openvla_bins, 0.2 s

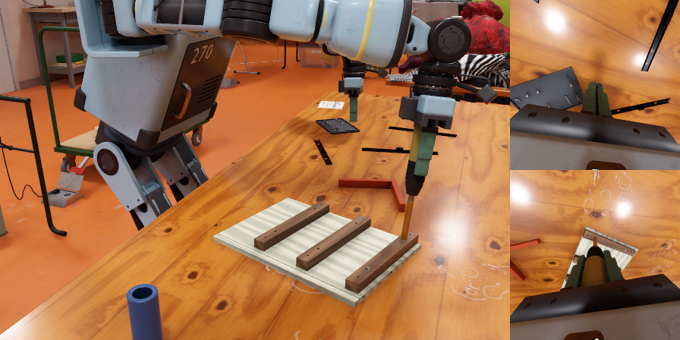R 280 -7 847, -11 97 23, -6 22 -97, 32. L 300 -159 1505, 2 98 20, -28 20 -94, 2. Base. Camera 471, -2 -93 -37

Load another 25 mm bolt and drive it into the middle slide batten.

138 127 138 109 122 144 0 134 137 96 112 169 136 1 128 128 128
